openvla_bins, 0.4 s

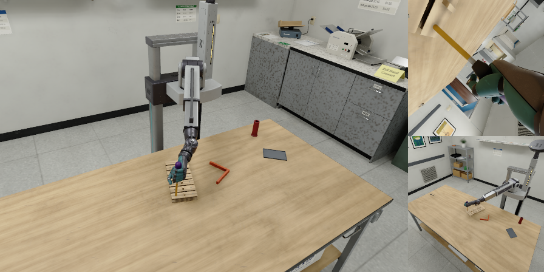R -175 201 1288, -82 33 -46, 55 66 -51, 0, tips 36 64 102, 19 31 74, 5 29 74, -8 26 68, -20 28 66. Base. Camera 1815, 6 -83 -55

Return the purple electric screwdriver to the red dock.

153 134 117 149 103 165 0 128 128 128 128 128 128 128 128 128 128 128 128 128 128 128 128 128 128
